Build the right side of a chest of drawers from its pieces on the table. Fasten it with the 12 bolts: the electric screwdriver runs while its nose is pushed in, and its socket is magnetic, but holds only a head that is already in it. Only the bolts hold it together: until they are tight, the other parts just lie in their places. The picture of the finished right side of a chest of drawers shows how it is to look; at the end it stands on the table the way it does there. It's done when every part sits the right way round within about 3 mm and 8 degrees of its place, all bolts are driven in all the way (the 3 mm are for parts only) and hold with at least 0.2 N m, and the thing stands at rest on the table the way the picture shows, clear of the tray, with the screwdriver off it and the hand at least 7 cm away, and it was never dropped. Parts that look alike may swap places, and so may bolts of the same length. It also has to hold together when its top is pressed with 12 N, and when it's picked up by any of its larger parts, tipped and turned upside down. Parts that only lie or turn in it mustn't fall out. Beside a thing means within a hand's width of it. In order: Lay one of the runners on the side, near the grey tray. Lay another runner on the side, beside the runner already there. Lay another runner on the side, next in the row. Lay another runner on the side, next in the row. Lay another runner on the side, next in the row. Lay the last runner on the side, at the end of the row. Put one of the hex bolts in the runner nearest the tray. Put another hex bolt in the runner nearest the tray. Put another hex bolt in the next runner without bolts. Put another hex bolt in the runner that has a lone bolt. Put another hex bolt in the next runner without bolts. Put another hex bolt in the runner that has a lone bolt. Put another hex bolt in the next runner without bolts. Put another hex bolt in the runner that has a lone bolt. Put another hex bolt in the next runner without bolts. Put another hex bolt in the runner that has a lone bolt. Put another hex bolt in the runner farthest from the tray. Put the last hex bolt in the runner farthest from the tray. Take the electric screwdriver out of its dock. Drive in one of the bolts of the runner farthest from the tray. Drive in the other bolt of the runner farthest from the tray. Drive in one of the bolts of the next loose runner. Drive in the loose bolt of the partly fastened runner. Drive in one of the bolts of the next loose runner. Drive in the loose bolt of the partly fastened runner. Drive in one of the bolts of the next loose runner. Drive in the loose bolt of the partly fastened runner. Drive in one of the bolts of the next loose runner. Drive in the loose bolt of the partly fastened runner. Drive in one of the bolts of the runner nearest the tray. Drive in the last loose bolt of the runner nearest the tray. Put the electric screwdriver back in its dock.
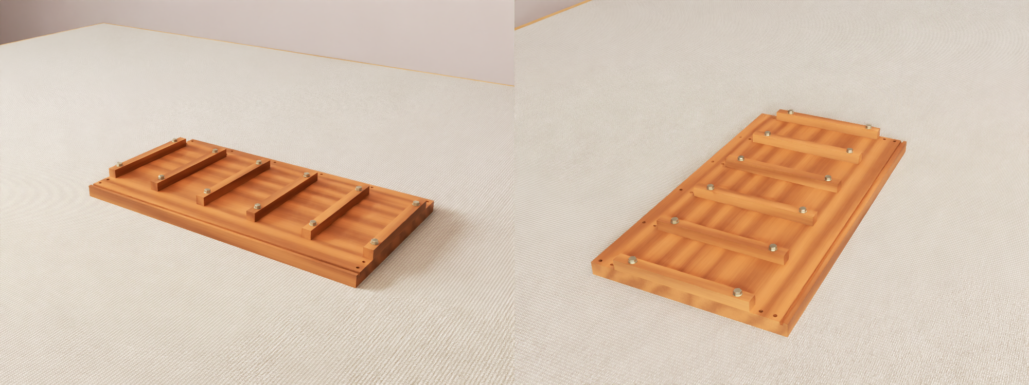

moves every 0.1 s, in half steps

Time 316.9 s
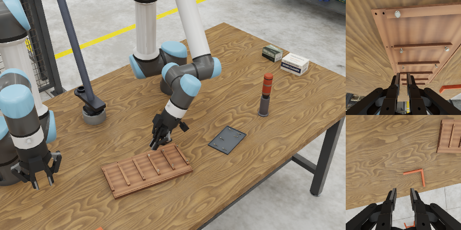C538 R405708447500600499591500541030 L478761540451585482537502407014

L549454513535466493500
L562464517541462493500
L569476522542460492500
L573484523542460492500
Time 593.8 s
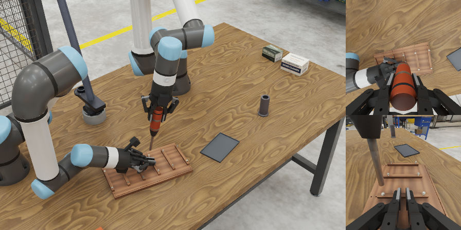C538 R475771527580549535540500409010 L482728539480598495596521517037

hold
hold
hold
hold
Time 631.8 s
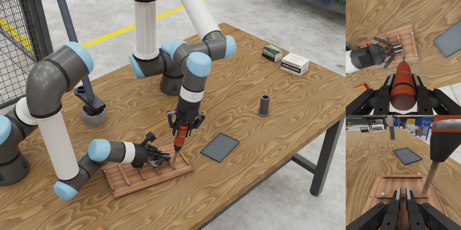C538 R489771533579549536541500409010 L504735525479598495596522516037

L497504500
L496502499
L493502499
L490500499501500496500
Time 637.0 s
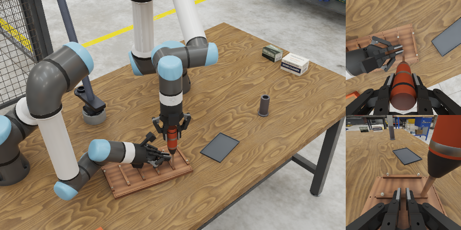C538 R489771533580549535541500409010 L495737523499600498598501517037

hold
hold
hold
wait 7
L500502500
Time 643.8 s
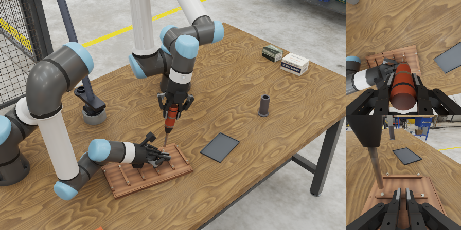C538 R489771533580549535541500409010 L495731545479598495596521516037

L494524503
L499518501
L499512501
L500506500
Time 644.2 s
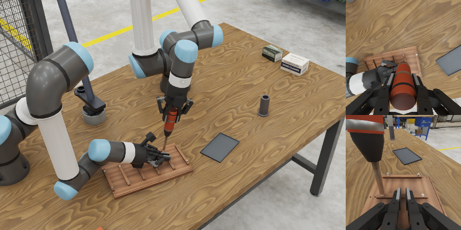C538 R489771533580549535541500409010 L494735545479598494596522516037

L500504500
L497504500
L494504500
L493504499
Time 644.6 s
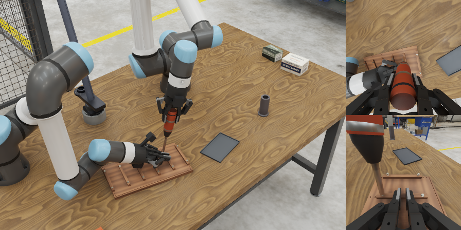C538 R489771533580549535541500409010 L494735545479598495596521516037

L489502500501500496500
L482500498501500490500
L475500497501500484500
L473500496503500483500
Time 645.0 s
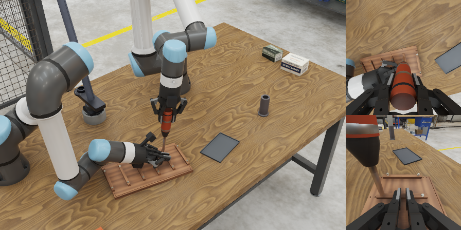C538 R489771533580549535541500409010 L490735544489599496598511517037

L476502496503500483500
L477506497501500484500
L484508499501500490500
L494510500
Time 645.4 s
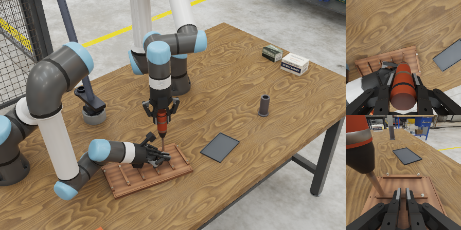C538 R489771533579549535541500409010 L486735544500600498599501517037

L500510500
hold
L500508500
hold
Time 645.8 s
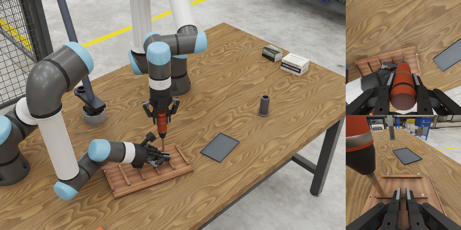C538 R489771533580549535541500409010 L486736544499600498599501517037

hold
hold
L499508501
hold
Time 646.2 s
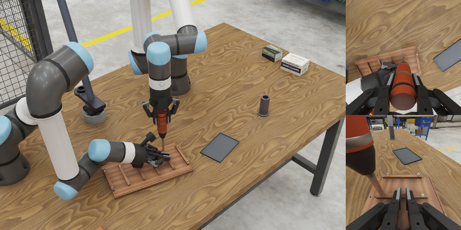C538 R489771533580549535541500409010 L486736544499600498599501517037

L499508501
L500510500
hold
L500510500
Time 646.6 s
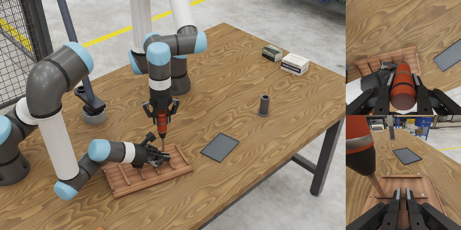C538 R489771533580549535541500409010 L486736544499600498599501517037

hold
L501510501
L501512501
L500512500
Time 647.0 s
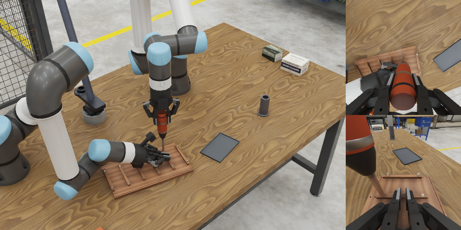C538 R489771533580549535541500409010 L486736544499600498599501517037

hold
L499512501
hold
hold
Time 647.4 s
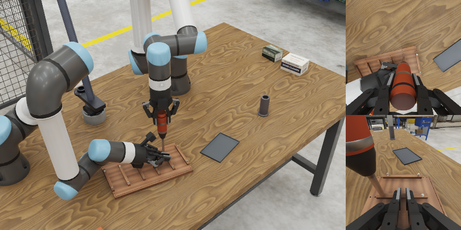C538 R489771533580549535541500409010 L486736544499600498599501517037

L500512500
L500514500
hold
hold
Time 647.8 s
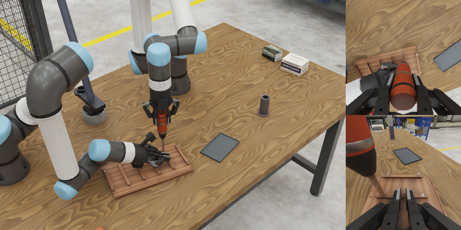C538 R489771533580549535541500409010 L486736544499600498599501517037

L500514500
hold
hold
hold
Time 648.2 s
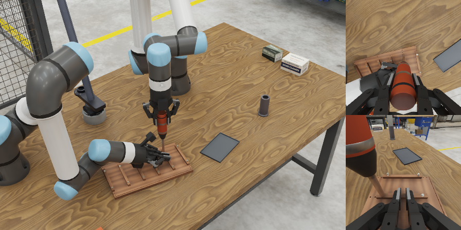C538 R489771533580549535541500409010 L486737544499600498599501517037

hold
hold
hold
hold
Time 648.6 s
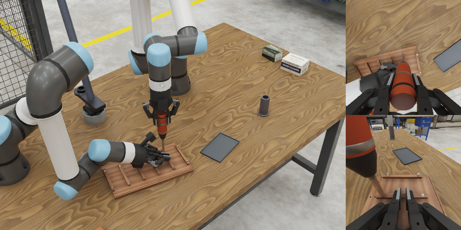C538 R489771533580549535541500409010 L486737544499600498599501517037

hold
hold
hold
hold
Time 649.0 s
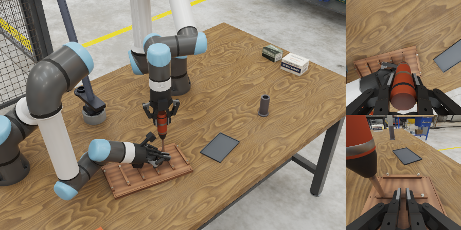C538 R489771533580549535541500409010 L486737544499600498599501517037

hold
hold
hold
hold
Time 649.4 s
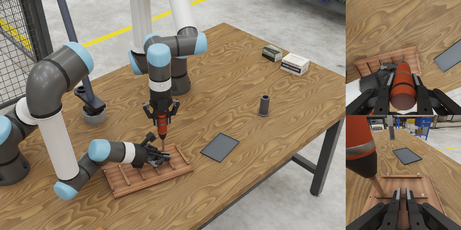C538 R489771533580549535541500409010 L486737544499600498599501517037

hold
L500510500
hold
hold
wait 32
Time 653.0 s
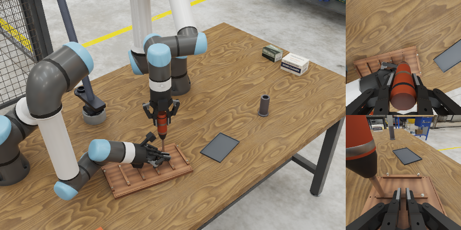C538 R489771533580549535541500409010 L486737544499600498599501517037

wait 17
L500508500
L500500500
L500490500
L501476501
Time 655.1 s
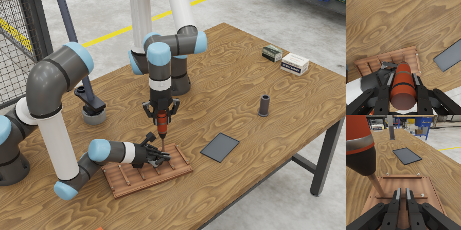C538 R489771533580549535541500409010 L486736544499600498599501517037

R500508503 L507466504499500501500
R503498503 L528466509499500504500
R510490507499500504500 L552480516499500510500
R534490514497500506500 L569490524499500513500
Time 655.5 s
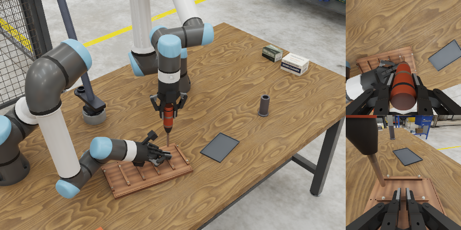C538 R491770534579551535541500409010 L494730547494600497598507517037

R555492521497500508500 L575492524499500513500
R559494526496500510500 L565490520499500516500
R551496523494500508500 L551488514497500517500
R531502514497500506500 L537490509499500513500
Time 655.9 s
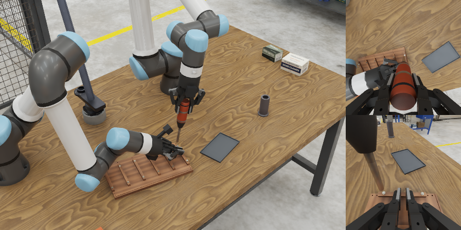C538 R503769539575557534541500409010 L507728551482598494597519517037

R511508506 L523494503499500510500
R501510501 L511496500
R500510500
R500506500
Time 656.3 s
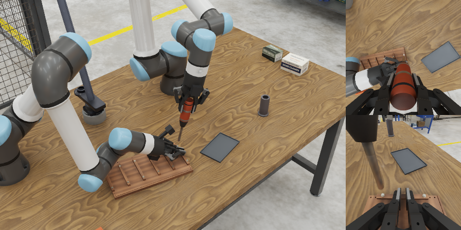C538 R504771540575557534541500409010 L509728551479598494596522516037

L499498501
hold
hold
hold
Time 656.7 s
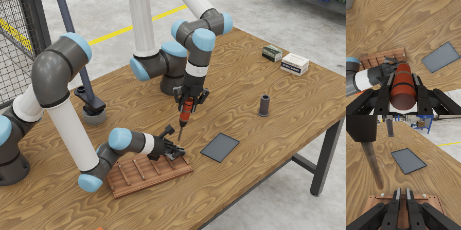C538 R504771540575557534541500409010 L509728551479598494596522516037

hold
hold
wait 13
R497506500
R497508500
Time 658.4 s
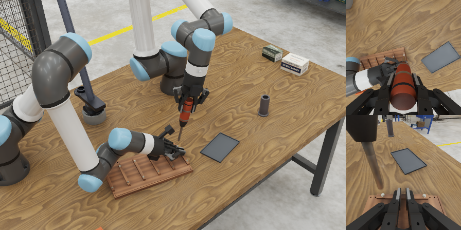C538 R504771540575557534541500409010 L509728551479598494596522516037

hold
hold
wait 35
L499502501501500501500
L497510503
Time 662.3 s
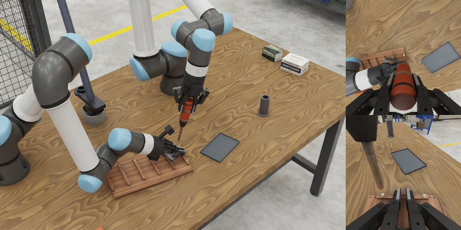C538 R503771540575556534541500409010 L509728551479598494596522516037

L496518504
L494522503
L496520501
L497516503
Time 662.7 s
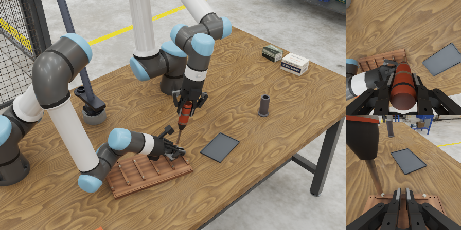C538 R503771540575556534541500409010 L508733552479598495596522517037

L500512500
L501508499
L500504500
L496504499
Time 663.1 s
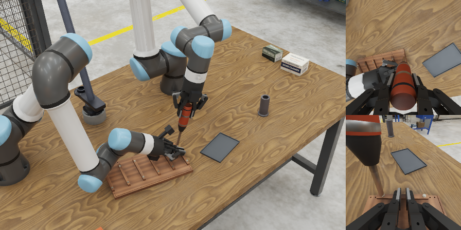C538 R503771540575556534541500409010 L508735552478597495596522516037

hold
L493504499
L487502501501500496500
L480500500503500489500
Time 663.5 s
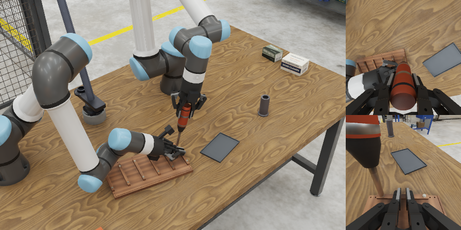C538 R503771540575556534541500409010 L507735551481598495597520517037

L476500498503500483500
L475502497503500480500
L475504497504500482500
L476506496504500484500
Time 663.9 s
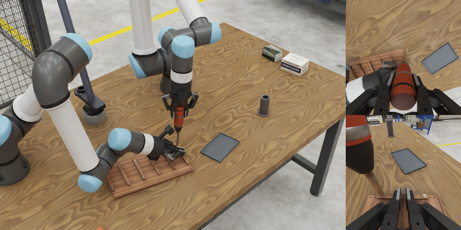C538 R503771540575556534541500409010 L502734550495600497598505517037

L486510497503500492500
L496512499
hold
L500508500
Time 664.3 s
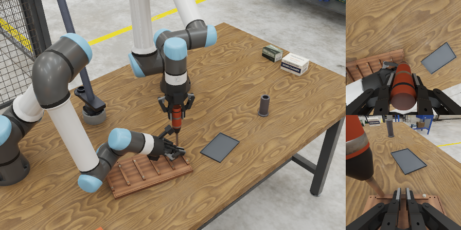C538 R503771540575556534541500409010 L500735550499600498599501517037

hold
L499508501
hold
L499508501
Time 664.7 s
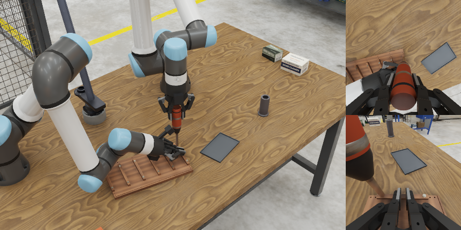C538 R503771540575556534541500409010 L500735550499600498599501517037

L499508501
hold
L500508503
L499510501
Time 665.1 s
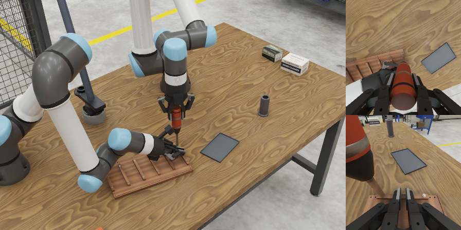C538 R503771540575556534541500409010 L500736550499600498599501517037

hold
hold
L501510501
hold
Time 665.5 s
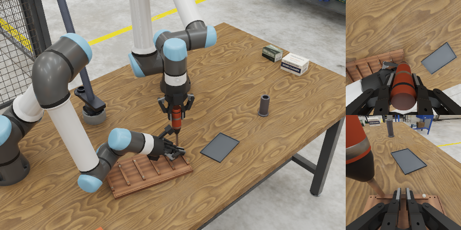C538 R503771540575556534541500409010 L500736550499600498599501517037

hold
hold
L500510500
hold
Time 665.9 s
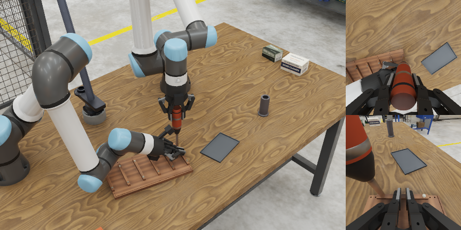C538 R503771540575556534541500409010 L500736550499600498599501517037

L499510501
L499512501
hold
hold
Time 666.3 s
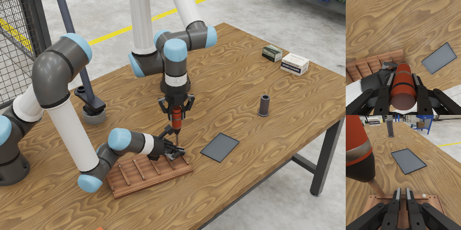C538 R503771540575556534541500409010 L500736550499600498599501517037

L499512501
hold
L499512501
L499514501
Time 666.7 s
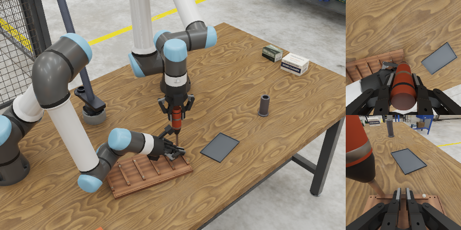C538 R503771540575556534541500409010 L500736550499600498599501517037

hold
hold
hold
hold
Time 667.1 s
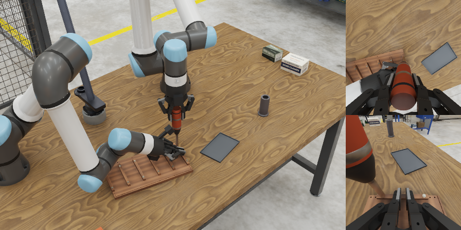C538 R503771540575556534541500409010 L500737550500600498599501517037

hold
hold
hold
hold
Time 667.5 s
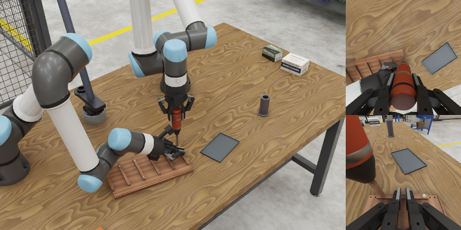C538 R503771540575556534541500409010 L500737550500600498599501517037

hold
hold
hold
hold
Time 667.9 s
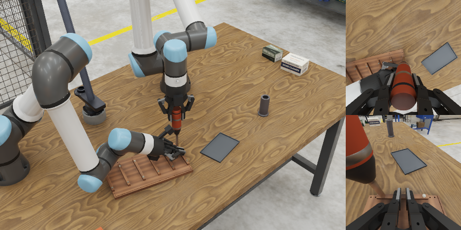C538 R503771540575556534541500409010 L500737550500600498599501517037

hold
hold
hold
hold
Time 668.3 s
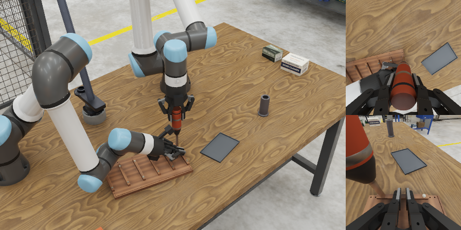C538 R503771540575556534541500409010 L500737550499600498598501518037

hold
hold
hold
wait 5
L500502500
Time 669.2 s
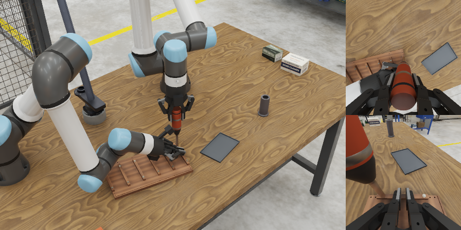C538 R503771540575556534541500409010 L500737550500600498599501517037

L500492503
L503480503
L507468501
L524460493501500504500
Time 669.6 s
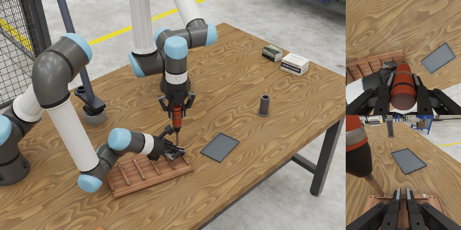C538 R503771540575556534541500409010 L500733550499600498599501517037

L550472482499500510500
L568486466497500514500
L574490452497500517500
L560490441497500517500
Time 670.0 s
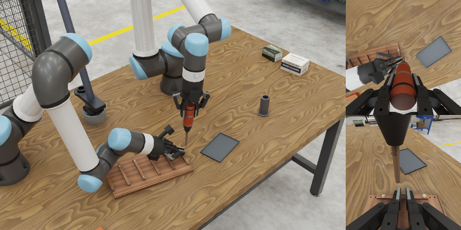C538 R503771540575556534541500409010 L513729543489599497598511517037

L536492437496500516500
L514494444497500511500
L506496460497500508500
L502496479
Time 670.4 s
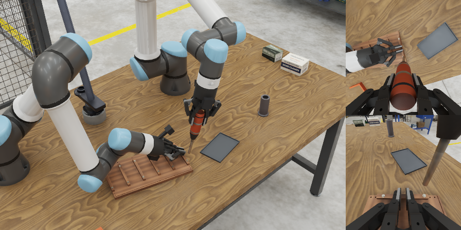C538 R503771540575556534541500409010 L518728532480598495596521516037

L500496492
hold
hold
hold
hold
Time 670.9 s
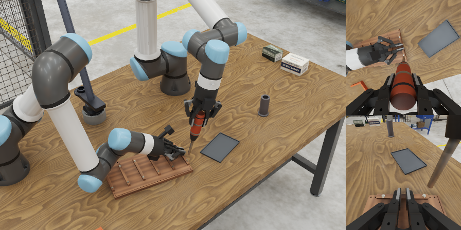C538 R503771540575556534541500409010 L518728531479598494596521516037

L500498500501500501500
hold
hold
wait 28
L500502500
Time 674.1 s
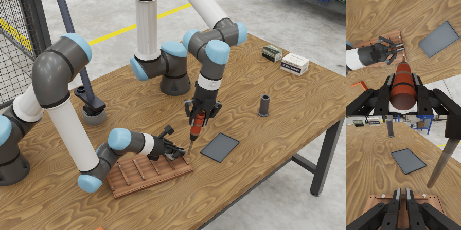C538 R503771540575556534541500409010 L518728531479598495596522516037

L499506501
L494514503
L493522501
L494526500
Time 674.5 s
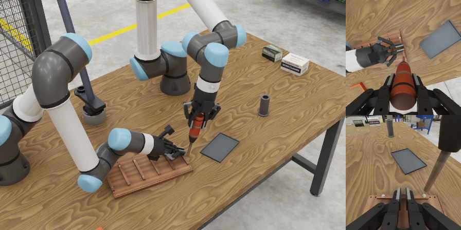C538 R503771540575556534541500409010 L517731531479598495596522516037

L497520500
L500514500
L501510499
L501506499
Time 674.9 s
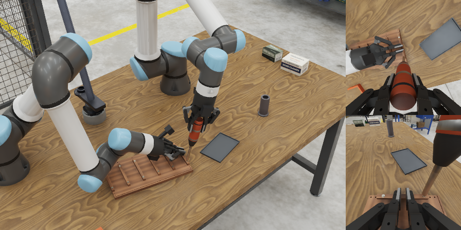C538 R503771540575556534541500409010 L517735531479598495596522516037

L500504500
L497504500
L496504499
L493502499500500497500
